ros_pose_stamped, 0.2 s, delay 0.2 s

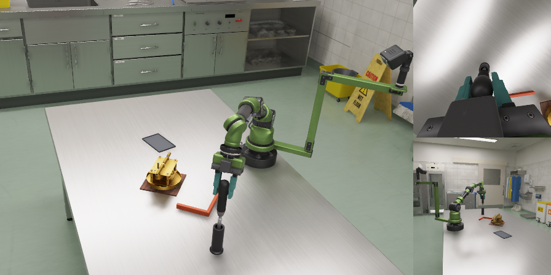R 634 29 244, 31 2 -95, 5 -100 0, 38. Camera 1715 333 1079, -82 -28 -50, -36 93 7
pose: {position: {x: 0.6340, y: 0.0294, z: 0.2438}, orientation: {x: -0.987, y: -0.023, z: -0.159, w: 0.004}}
gripper: {position: 0.0379}

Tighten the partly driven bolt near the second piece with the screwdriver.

pose: {position: {x: 0.6263, y: 0.0304, z: 0.2851}, orientation: {x: -0.983, y: -0.023, z: -0.180, w: 0.003}}
gripper: {position: 0.0000}
